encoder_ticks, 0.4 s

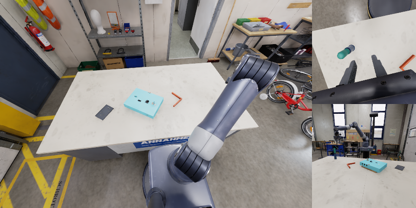R joints 45 53 50 -5 83 -51, 454 -417 298, -14 1 -99, -12 99 3, 40. Torso joints 586. Base. Head -6 54. Camera 14 144 843, 58 -6 -81, -10 -99 0
2556,2652,2614,1988,2990,1472,40,586,0,0,2048,1981,2662

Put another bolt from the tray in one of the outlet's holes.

2431,2585,2732,1920,3018,1513,27,586,0,0,2048,1980,2662
